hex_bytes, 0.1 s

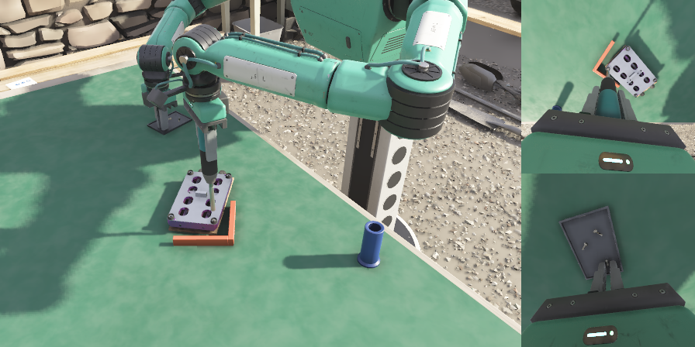R -290 748 1258, 0 100 0, 70 0 -72, 9. L -105 541 813, 1 100 1, -43 0 90, 34. Base. Camera 1527, 0 59 80, 100 0 0

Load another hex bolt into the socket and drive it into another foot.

808802820800800800EA1800800800800800800C7A800800800
